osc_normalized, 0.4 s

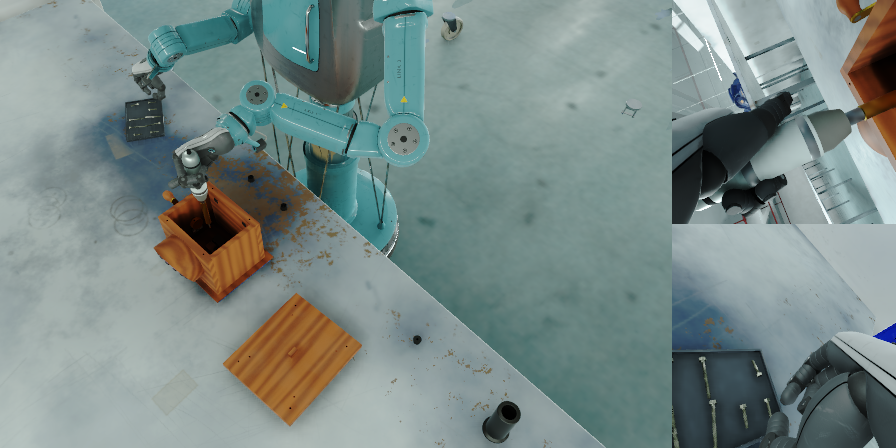R 370 -291 36, 0 2 -100, 19 -98 -2, 3, tips 18 34 106, 18 60 107, 7 43 74. L 556 231 239, 68 64 -37, -70 71 -7, 0, tips 64 -96 78, 21 -30 75, 5 -29 62. Base. Camera 800 882 1042, -40 -43 -80, -74 67 1

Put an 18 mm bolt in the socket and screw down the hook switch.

[0.000, 0.000, 0.000, 0.000, 0.000, 0.000, 0.93, 0.000, 0.000, 0.000, 0.000, 0.000, 0.000, 0.000, 0.000, 0.000, 0.002, 0.002, -0.060, 0.000, 0.000, 0.000, 1.00, 0.000, 0.000, 0.000, 0.000, 0.000, 0.000, 0.000, 0.000, 0.000, 0.000, 0.000, 0.000]
